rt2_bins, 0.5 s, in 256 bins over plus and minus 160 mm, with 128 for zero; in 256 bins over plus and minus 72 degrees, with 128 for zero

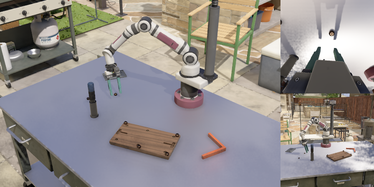R 283 -324 47, 8 26 -96, -94 35 2, 44. Camera 1370 1070 1114, -58 -63 -52, -72 69 -3

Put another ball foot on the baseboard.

0 109 105 117 127 127 128 113
